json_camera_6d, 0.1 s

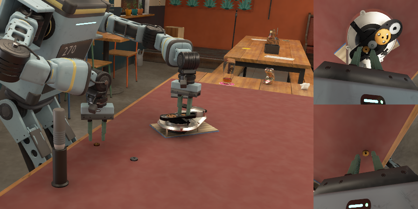R -213 116 1307, -6 96 29, -98 0 -21, 34. L 110 28 1487, -6 96 29, -89 -18 41, 26. Base. Camera 532, 6 -96 -29
{"right": {"position": [-0.213, 0.116, 1.307], "rotation": [0.203, 0.296, -0.934, -0.977, -0.001, -0.213], "gripper": 0.034}, "left": {"position": [0.110, 0.028, 1.487], "rotation": [-0.443, 0.231, -0.866, -0.895, -0.179, 0.410], "gripper": 0.026}, "base": [0.000, 0.000, 0.000]}

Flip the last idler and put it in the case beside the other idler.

{"right": {"position": [-0.213, 0.121, 1.309], "rotation": [0.203, 0.296, -0.933, -0.977, -0.001, -0.213], "gripper": 0.034}, "left": {"position": [0.110, 0.029, 1.487], "rotation": [-0.443, 0.229, -0.867, -0.894, -0.177, 0.411], "gripper": 0.027}, "base": [0.000, 0.000, 0.000]}
